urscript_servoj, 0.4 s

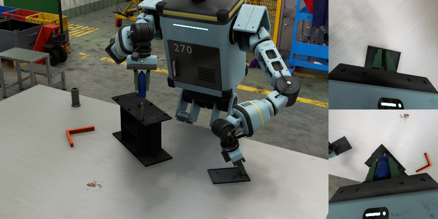R joints 91 0 -50 74 55 -114 28, 543 8 332, 12 7 -99, 49 -87 0, 29. L joints 65 47 -72 84 57 -99 165, 420 393 18, -27 34 -90, 78 62 0, 10. Torso joints 480. Base. Camera 1841 858 966, -78 -45 -42, -50 86 1
servoj([1.5856, -0.0078, -0.8754, 1.2861, 0.9626, -1.9940, 0.4918]) # right
rq_move(187) # right
servoj([1.1281, 0.8157, -1.2543, 1.4670, 0.9939, -1.7234, 2.8879]) # left
rq_move(233) # left
set_torso([0.480])
set_base([0.000, 0.000, 0.0000])

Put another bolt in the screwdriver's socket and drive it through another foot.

servoj([1.5793, -0.0077, -0.8789, 1.2816, 0.9617, -1.9894, 0.4902]) # right
rq_move(254) # right
servoj([1.1285, 0.8165, -1.2530, 1.4649, 0.9931, -1.7211, 2.8861]) # left
rq_move(240) # left
